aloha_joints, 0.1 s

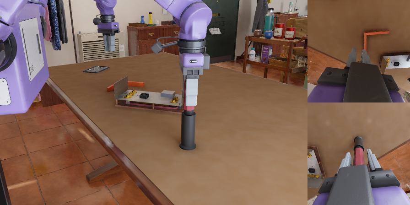R joints 146 -11 6 92 24 -63 34, 535 -150 909, 0 0 -100, -17 -98 0, 50. L joints 168 13 -43 112 15 -59 17, 353 519 940, 0 0 -100, 70 -72 0, 19. Torso joints 657. Base. Camera 316 -816 1155, 17 92 -35, 98 -19 -2
[2.929, 0.219, -0.743, 1.958, 0.258, -1.025, 0.290, 0.20, 2.556, -0.194, 0.102, 1.602, 0.424, -1.102, 0.590, 0.53, 0.657, 0.000, 0.000, 0.000]

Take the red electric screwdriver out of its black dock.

[2.929, 0.219, -0.743, 1.958, 0.258, -1.026, 0.290, 0.20, 2.539, -0.199, 0.102, 1.612, 0.416, -1.067, 0.578, 0.53, 0.657, 0.000, 0.000, 0.000]
